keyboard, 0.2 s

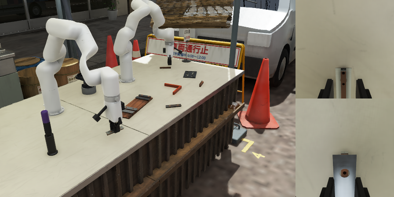R -185 687 1204, 0 100 1, -62 -1 79, 26. L 165 699 2317, 0 100 0, -1 0 -100, 31. Camera 757, -1 41 91, 100 3 0

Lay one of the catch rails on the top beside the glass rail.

R> d8 f1 w45 q15 x26
